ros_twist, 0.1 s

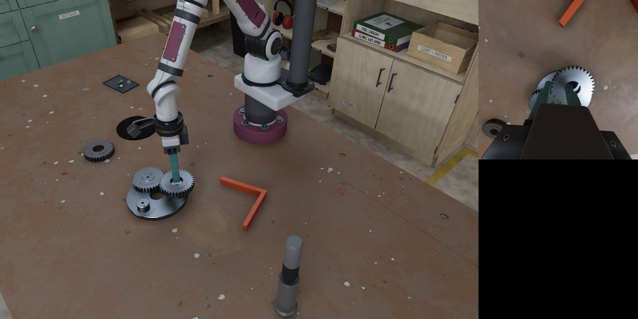R 357 61 64, -1 -1 -100, 50 87 -1, 29. Camera 737 746 758, -50 -57 -65, -75 66 0

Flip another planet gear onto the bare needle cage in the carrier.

twist: {linear: {x: 0.007, y: 0.005, z: -0.018}, angular: {x: -0.22, y: 0.16, z: -0.01}}
gripper: {position: 0.001}
